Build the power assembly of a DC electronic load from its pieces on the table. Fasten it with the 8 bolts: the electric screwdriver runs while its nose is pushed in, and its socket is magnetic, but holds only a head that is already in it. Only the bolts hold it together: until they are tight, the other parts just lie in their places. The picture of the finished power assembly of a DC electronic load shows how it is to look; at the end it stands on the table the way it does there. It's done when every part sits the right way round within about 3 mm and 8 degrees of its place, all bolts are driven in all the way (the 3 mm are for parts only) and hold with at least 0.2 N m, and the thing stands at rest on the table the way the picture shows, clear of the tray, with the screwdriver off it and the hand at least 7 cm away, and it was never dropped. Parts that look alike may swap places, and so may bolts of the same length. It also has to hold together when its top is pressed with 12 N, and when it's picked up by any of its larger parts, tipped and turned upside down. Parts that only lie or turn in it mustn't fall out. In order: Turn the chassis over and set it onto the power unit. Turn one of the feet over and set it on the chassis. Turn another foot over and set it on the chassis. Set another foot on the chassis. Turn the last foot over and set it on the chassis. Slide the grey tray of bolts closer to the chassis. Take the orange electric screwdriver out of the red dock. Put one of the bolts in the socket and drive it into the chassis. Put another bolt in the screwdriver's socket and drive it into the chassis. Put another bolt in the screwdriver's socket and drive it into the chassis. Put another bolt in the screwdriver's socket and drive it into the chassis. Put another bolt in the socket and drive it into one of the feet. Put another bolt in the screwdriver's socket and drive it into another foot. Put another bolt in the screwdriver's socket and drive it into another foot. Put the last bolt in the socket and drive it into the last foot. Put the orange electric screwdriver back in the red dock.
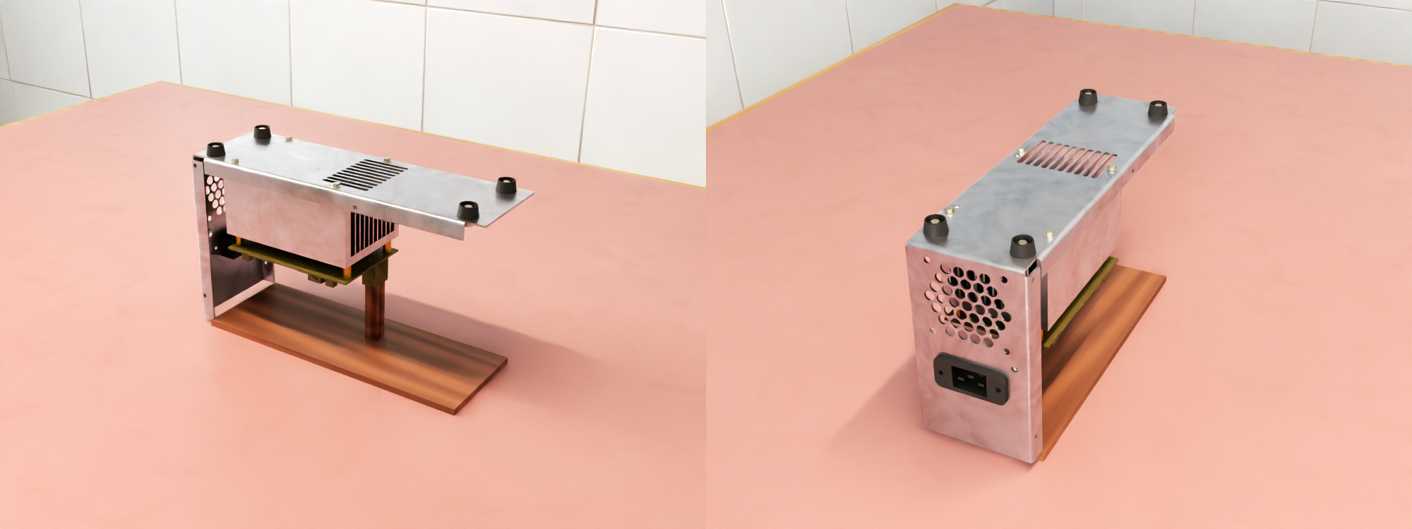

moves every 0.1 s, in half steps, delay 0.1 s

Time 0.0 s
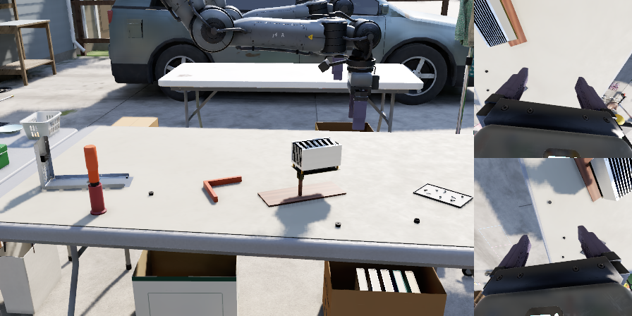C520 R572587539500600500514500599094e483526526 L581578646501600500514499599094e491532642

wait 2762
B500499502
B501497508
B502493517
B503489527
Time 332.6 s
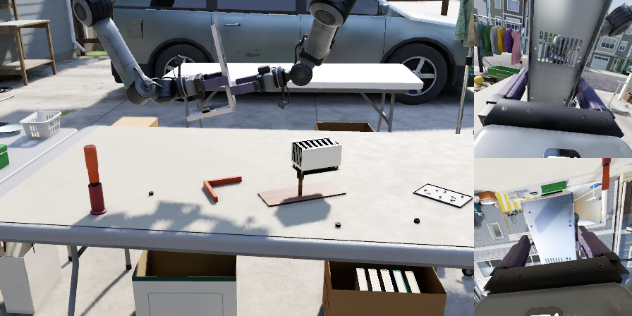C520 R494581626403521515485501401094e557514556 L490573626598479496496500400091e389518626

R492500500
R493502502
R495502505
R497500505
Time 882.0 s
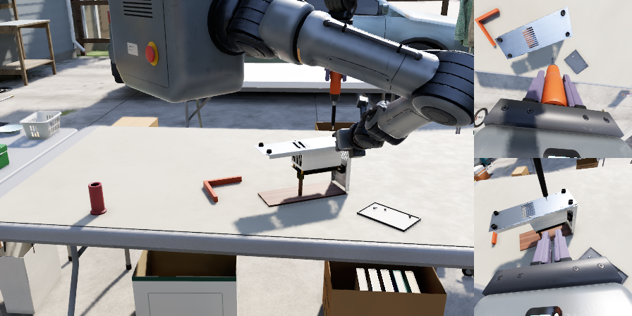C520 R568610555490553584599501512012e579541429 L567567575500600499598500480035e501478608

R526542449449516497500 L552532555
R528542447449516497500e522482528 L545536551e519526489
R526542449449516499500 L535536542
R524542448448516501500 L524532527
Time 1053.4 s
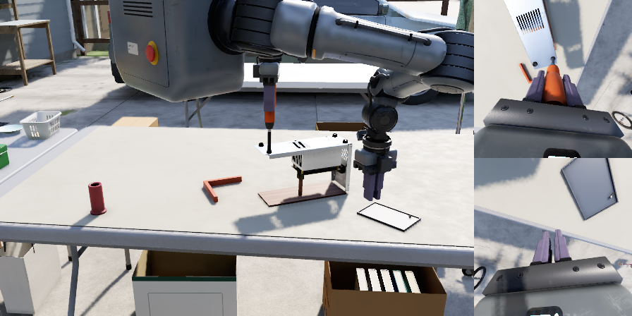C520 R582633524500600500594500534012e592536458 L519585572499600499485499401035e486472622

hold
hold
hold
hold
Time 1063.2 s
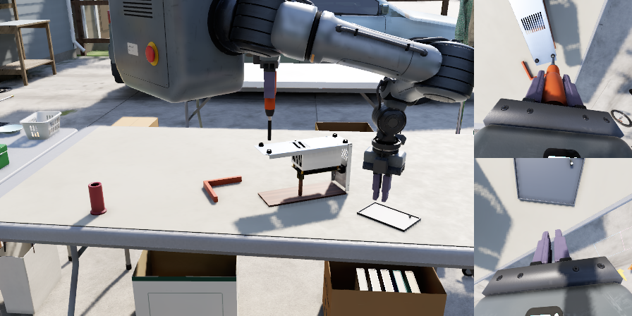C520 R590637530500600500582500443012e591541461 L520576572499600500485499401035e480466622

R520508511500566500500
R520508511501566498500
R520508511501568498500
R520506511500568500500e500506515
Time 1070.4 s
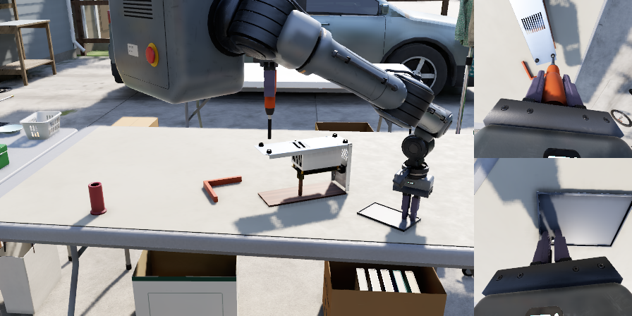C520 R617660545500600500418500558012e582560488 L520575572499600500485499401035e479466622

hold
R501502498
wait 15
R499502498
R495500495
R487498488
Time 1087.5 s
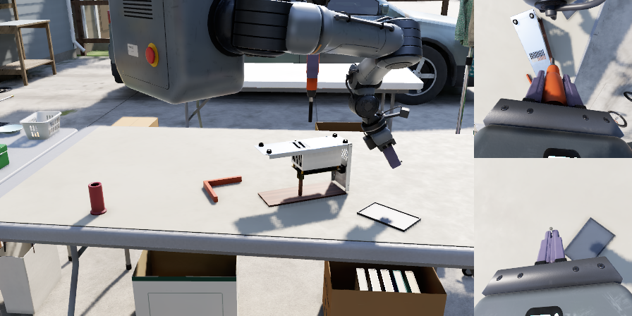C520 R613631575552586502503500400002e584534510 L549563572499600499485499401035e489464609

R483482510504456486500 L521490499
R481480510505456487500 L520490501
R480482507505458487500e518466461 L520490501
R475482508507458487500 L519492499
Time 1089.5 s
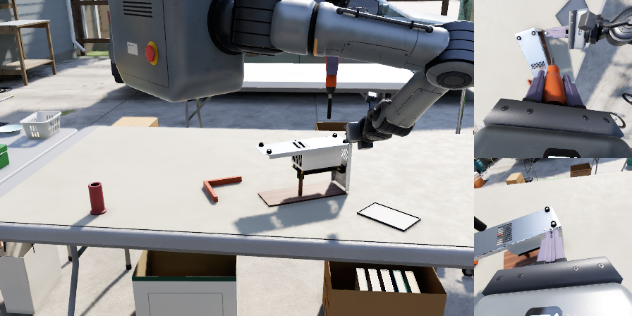C520 R578610577488545588599500513002e592533456 L562561572499600499485499401035e495465601

R454480486514456504500 L500504500
R455482484513458505500 L500504500
R460484486511464507500 L500504500
R468488488507472506500 L500504500
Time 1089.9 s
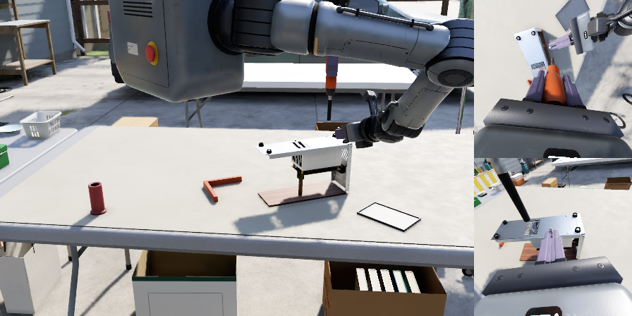C520 R568605574458535584590500545002e592532456 L561562572499600499485499401035e496466602

R479492493505480503500
R489496495503488503500
R494498498 L500498500
R498500499500498500500
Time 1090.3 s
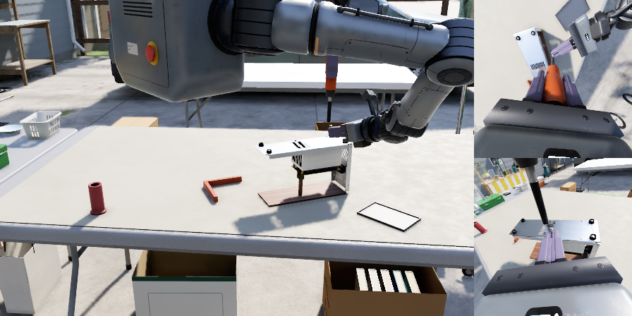C520 R563603572444530577581501559002e592532458 L561563572499600499485499401035e496466602

hold
hold
hold
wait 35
L504504499
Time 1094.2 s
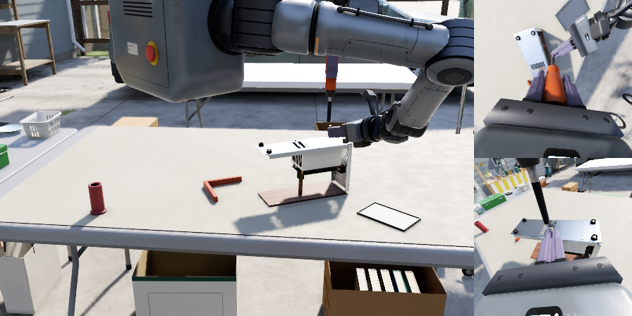C520 R563603572443530577581500559002e592532458 L561563572499600499485499401035e496466602

L508508500
R500498500 L506508500
L504506499
L502504501
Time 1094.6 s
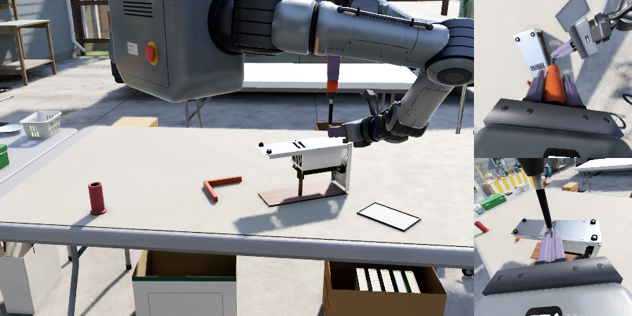C520 R563603572443530577581500559002e592532458 L563565572499600499485499401035e497467602

L500502500
L500502500
L500502500
hold
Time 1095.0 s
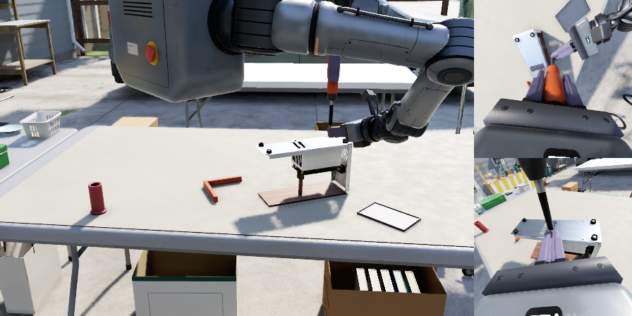C520 R563603572443530577581501559002e592532458 L563565572499600499485499401035e497468602

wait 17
L499500502
hold
hold
L499502502500488500500
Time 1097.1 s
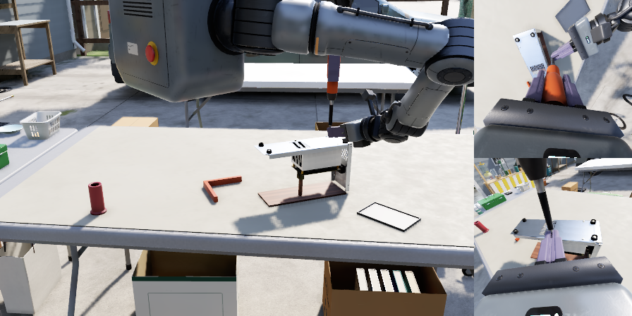C520 R563603572443530577581500559002e593532458 L563565572499600499485499401035e497468602

L500502500500464500500
L502500501500448500500
L502500501500442500500
L502500501500440500500
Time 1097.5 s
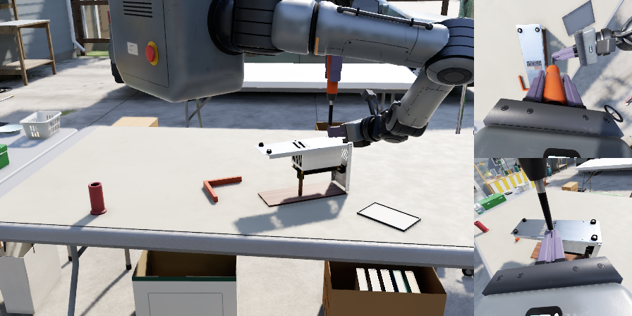C520 R563603572443530577581500559001e593532458 L563566572499600499514499401035e498470603

L500500500500442500500
L500500500500442500500
L500500500500442500500
L500500500500442500500e503510505
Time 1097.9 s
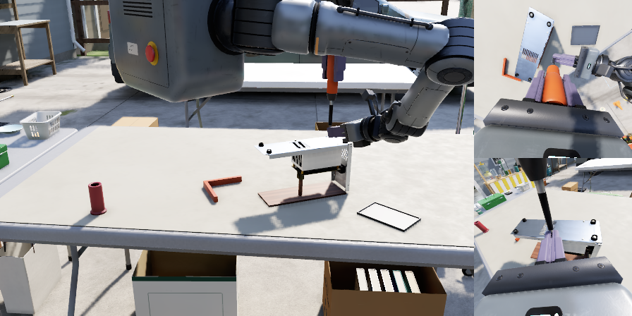C520 R563603572443530577581500559002e593532458 L563566572499600499557500418035e499473606

L500500500500444500500
L500498500500448500500
L502498501500452500500
L502498501500454500500
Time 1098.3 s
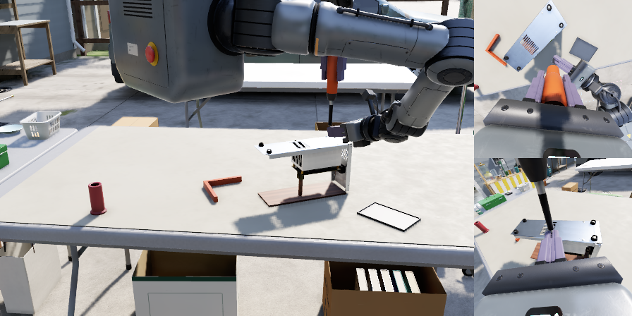C520 R563603572443530577581500559002e593532458 L563566572500600499585500448035e500476608

L500496500500456500500
L500496500500458500500e499494496
L500498500500460500500e499486489
L500496500502470501500
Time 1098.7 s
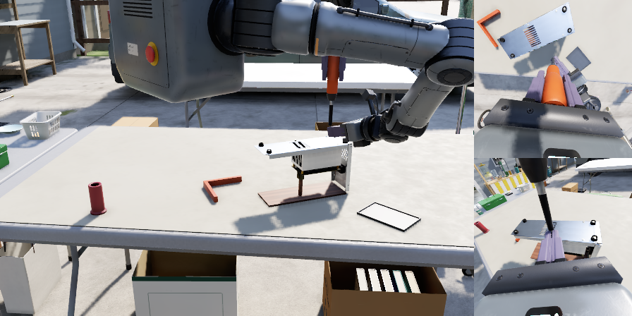C520 R563603572443530577581500559001e592532458 L563566572500600499598500479035e500478609

hold
hold
L499496502500500500500
hold
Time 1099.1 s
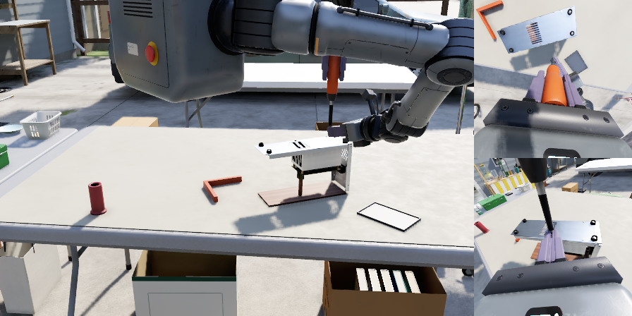C520 R563603572443529577581500559002e592532458 L563566572500600499599500489035e500477608

hold
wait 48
L500498500
R500504500498500499514 L500500500
R500502500500500500510
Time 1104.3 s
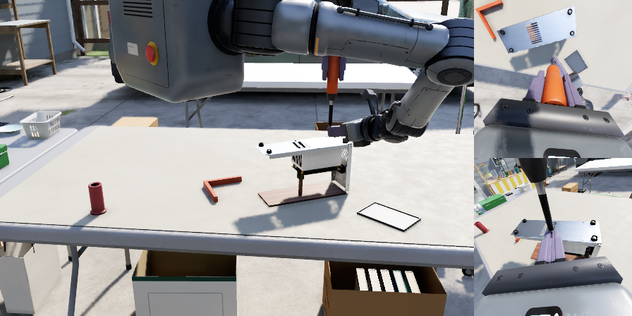C520 R563603572443530577581500559002e592532458 L563566572500600499599500489035e500477609

hold
hold
R502500499
R506500493 L500496500
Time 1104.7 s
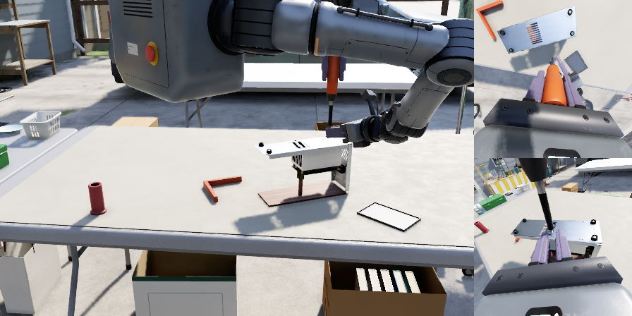C520 R563603572443529577581500559016e592532458 L563566572500600500599500489035e500477608

R510500486 L500494500
R516502477498500499500
R521508468495502497500e494498467
R525514461488506491500 L498496501
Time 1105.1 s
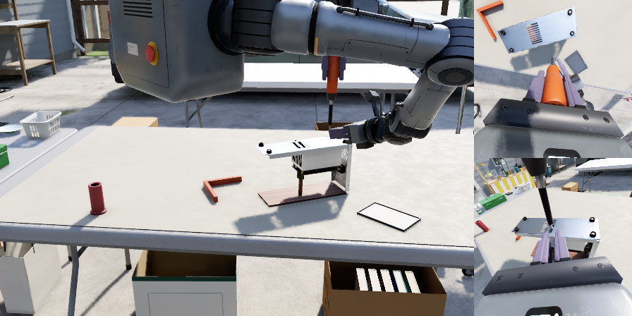C520 R565604569443530577581501559012e592531456 L563565572500600500599500489035e500477608

R524520455481508487500 L489496503
R524530455472510480500e493476463 L471500507
R520540454465512476500 L451506512
R519544451458514477500e492484475 L429512519e464494553
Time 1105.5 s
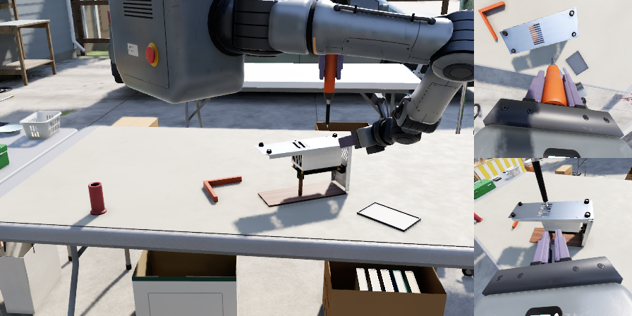C520 R570608559452546575584500554012e591528447 L560565573500600500599500489035e498477611

R521544450455516476500 L413516523
R520546447453516475500 L406520527
R520544445452514477500 L404522529
R521540443452514479500 L402522526e438506554
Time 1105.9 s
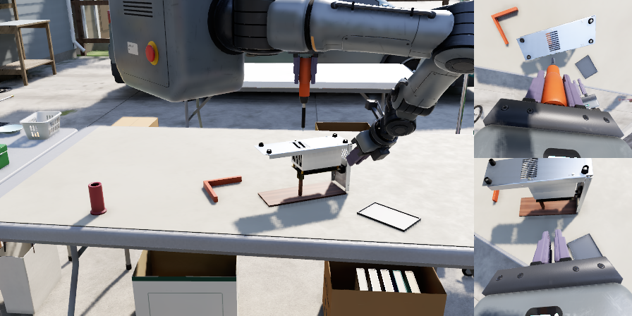C520 R575618548471576559590500544012e590523444 L542569578501600500599499489035e488477624

R521538443452516479500e511492538 L405522525
R519538441451516481500 L418522522
R519536443453516484500 L435524518
R517532449456514487500 L456524511
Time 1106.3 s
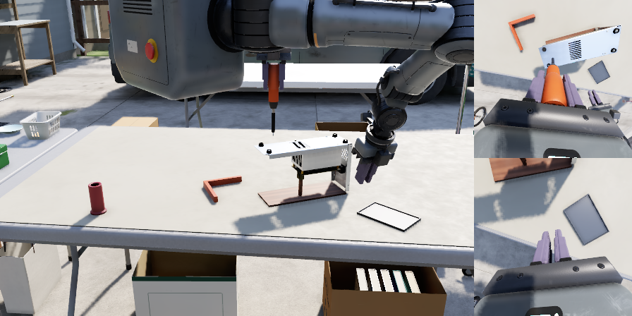C520 R579627535490595529594500533012e592521451 L522574583501600500599499489035e476478635

R512524460464512489500 L474520506
R509516473473508493500 L489516503
R504510485483506495500 L498510501
R502506494
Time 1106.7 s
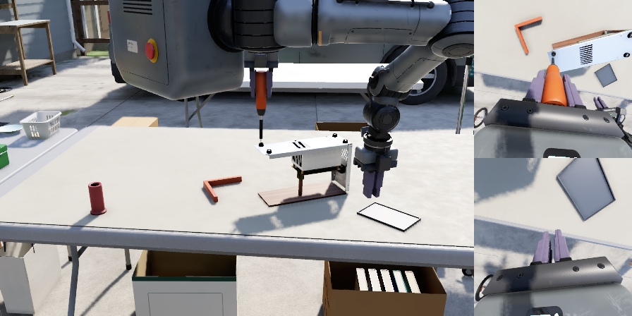C520 R582632526499600503597500524012e594521464 L515579585500600500599500489035e473481639

R501502498
hold
hold
hold
hold
